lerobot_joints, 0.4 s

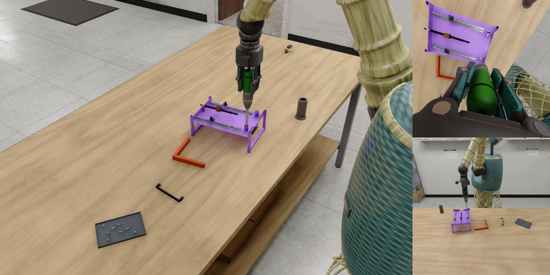R joints 155 -1 -45 126 28 -40 45, 465 -532 277, -1 0 -100, -94 33 1, 35. Torso joints 605. Base. Camera 414 646 946, 14 -78 -61, -99 -15 -3
{"j1.pos": 155.5, "j2.pos": -0.9, "j3.pos": -45.0, "j4.pos": 126.4, "j5.pos": 27.6, "j6.pos": -40.5, "j7.pos": 44.9, "grip.pos": 31, "t1.pos": 604.8, "forward.pos": 0.0, "left.pos": 0.0, "turn_left.pos": 0.0}

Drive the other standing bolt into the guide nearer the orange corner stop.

{"j1.pos": 156.6, "j2.pos": -2.9, "j3.pos": -46.0, "j4.pos": 124.4, "j5.pos": 26.6, "j6.pos": -44.8, "j7.pos": 46.2, "grip.pos": 23, "t1.pos": 605.2, "forward.pos": 0.0, "left.pos": 0.0, "turn_left.pos": 0.0}
